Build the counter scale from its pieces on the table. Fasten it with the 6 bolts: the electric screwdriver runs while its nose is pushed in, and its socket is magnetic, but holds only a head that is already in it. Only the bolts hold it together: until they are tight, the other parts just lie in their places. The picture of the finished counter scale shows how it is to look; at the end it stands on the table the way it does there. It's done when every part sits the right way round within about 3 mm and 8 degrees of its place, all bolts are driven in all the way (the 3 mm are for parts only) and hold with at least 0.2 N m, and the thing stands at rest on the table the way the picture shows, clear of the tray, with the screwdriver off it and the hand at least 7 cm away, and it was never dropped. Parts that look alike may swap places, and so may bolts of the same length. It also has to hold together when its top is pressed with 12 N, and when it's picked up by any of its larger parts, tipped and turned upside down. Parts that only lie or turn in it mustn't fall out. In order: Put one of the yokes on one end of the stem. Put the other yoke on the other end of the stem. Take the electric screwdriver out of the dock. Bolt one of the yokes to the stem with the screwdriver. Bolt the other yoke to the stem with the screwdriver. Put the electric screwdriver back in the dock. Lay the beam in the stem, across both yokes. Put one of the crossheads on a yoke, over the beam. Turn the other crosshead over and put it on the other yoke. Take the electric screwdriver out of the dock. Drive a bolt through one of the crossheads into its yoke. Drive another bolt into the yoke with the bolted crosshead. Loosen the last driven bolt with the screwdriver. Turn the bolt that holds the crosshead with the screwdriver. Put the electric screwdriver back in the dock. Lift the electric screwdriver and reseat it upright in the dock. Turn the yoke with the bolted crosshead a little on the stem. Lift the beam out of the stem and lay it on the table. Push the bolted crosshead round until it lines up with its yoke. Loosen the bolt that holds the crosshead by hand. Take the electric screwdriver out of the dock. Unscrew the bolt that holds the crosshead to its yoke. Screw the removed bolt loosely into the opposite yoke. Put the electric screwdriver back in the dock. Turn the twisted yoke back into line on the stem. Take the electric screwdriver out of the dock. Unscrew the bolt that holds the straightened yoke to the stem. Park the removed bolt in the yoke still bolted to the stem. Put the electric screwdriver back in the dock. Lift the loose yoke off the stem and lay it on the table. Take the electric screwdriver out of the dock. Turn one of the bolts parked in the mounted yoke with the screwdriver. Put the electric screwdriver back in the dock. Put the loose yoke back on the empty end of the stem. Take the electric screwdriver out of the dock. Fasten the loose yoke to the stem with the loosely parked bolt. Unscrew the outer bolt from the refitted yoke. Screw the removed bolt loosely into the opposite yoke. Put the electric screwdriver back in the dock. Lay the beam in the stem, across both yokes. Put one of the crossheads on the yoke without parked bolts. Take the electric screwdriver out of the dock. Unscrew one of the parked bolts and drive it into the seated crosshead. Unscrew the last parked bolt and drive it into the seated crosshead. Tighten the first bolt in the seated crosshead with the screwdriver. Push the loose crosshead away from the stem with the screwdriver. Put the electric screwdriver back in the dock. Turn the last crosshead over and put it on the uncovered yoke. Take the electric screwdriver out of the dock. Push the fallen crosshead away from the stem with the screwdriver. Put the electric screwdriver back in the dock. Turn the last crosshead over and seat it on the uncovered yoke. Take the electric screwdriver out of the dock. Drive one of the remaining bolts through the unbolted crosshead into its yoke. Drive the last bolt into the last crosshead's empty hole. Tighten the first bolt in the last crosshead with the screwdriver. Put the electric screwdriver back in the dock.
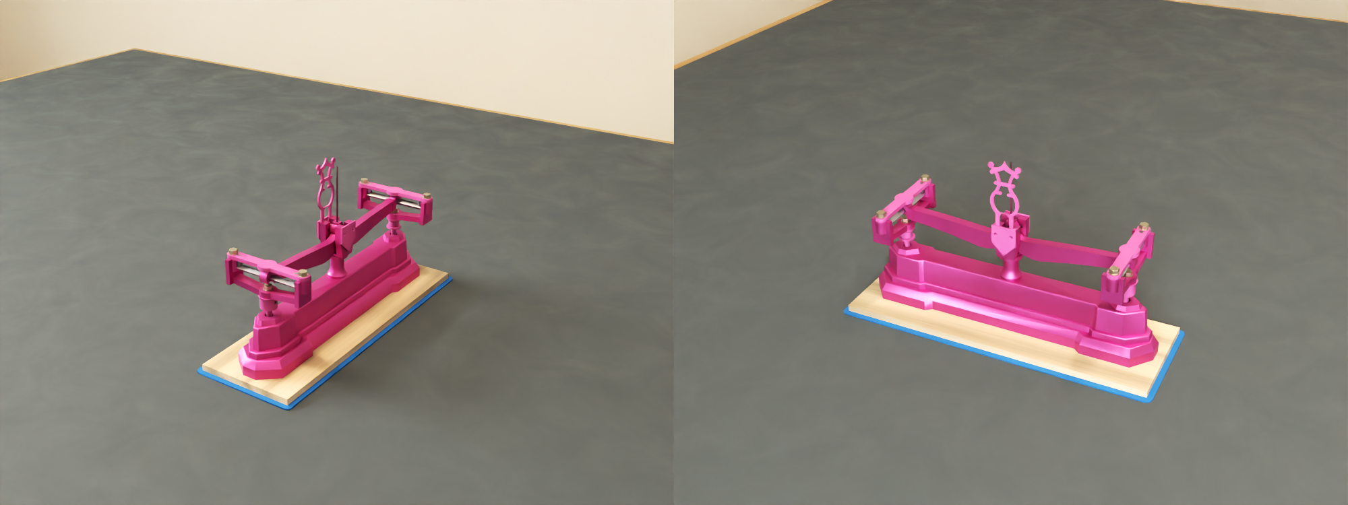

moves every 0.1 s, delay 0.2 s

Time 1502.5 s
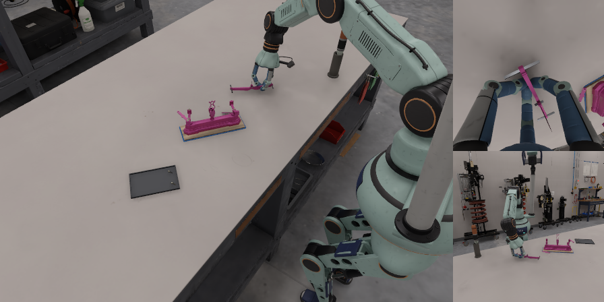C546 R531709533484596477434472430000t500491642i509506644m495499640e574602483

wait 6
R500501500
R500502500
R500503500
R500503501
R501503501500499501500
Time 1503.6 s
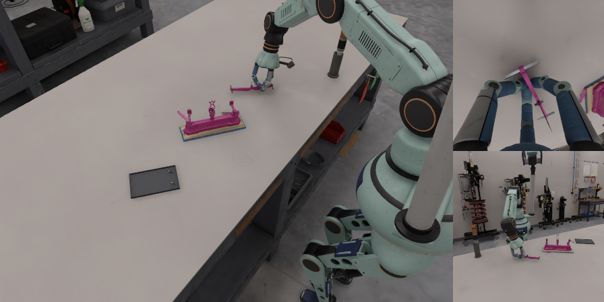C546 R531710533484596477434472430000t500491642i509506644m495499640e574602483

R500500500500500500500
R500499500
R500500500500500500500
hold
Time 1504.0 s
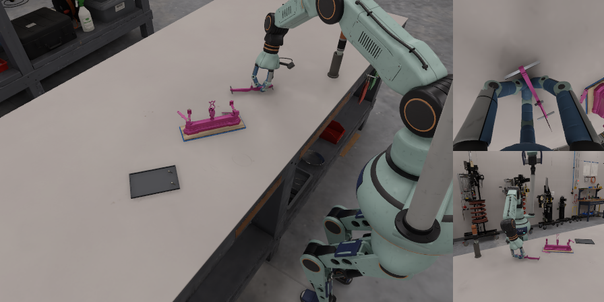C546 R531711534484596477434472430000t500491642i509506644m495499640e574603483

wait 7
Rt500519488i473482476m522491483
Rt500517489i475483478m520492485
Rt500509495i486491491m511496493
Rt500500499i499500500m501500500
Rt500498500i501501500m499501500
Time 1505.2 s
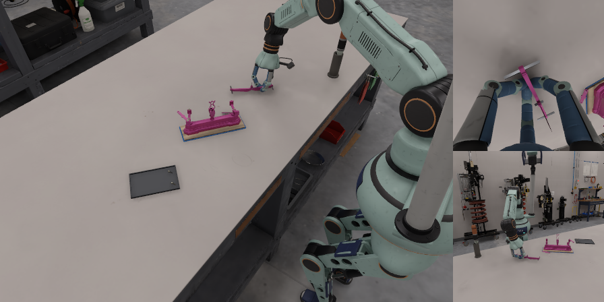C546 R531710534484596477435472430000t500491643i509506644m495499640e574603483

Rt500499500i501500499
hold
hold
Rt500493502i506502500m493505503
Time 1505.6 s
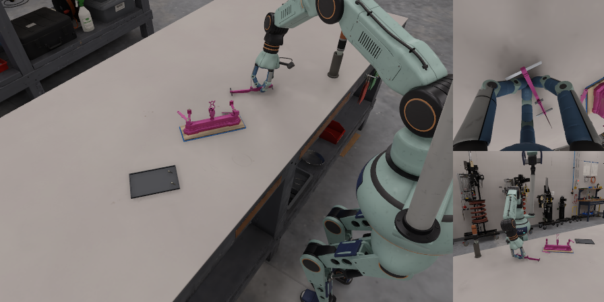C546 R531710534484596477435472430005t500489643i511509645m493500640e574602483

Rt500488503i509503501m490508504
Rt500485504i509503501m490508504
Rt500484505i504502501m493506503
Rt500479505i505503501m491506503
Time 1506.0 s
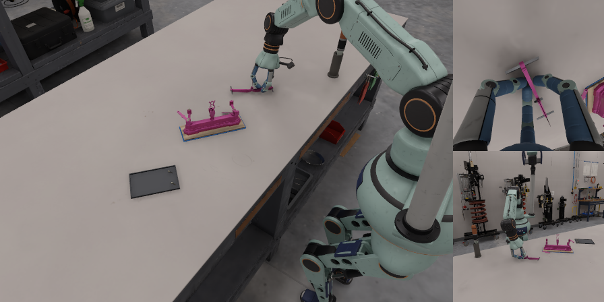C546 R531710534484596477435472430014t500487643i516510645m488504643e574602483

R501503501t500477505m493505502
Rt500477505
Rt500478505
R501504501t500479505
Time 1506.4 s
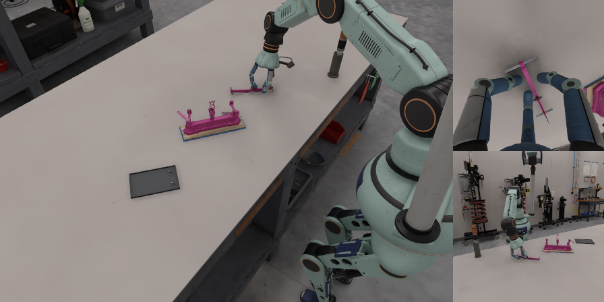C546 R531709533483596477435472430032t500479643i522513646m478512646e574602483

R501502501t500478505
R501499501t500478505i501501500m499501500
R502495501
R502490501t500478502i506504500m494504500
